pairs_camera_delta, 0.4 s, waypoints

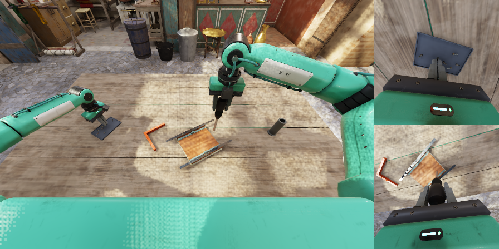R 132 -70 519, 0 63 78, 100 5 -4, 37. L -488 -10 768, 0 61 79, -38 73 -56, 2. Base. Head 0 52. Camera 635, 0 -61 -79

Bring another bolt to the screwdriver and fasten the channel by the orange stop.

R: position x=-71 y=-26 z=+17 rotation rx=+0.4 ry=+9.4 rz=+12.6 grip=-9 | L: position x=+53 y=-11 z=-33 rotation rx=+8.3 ry=+24.2 rz=+24.8 grip=-2 | base forward=+0 left=+0 turn_left=+0.0 | head pan=+0.1 tilt=+0.0
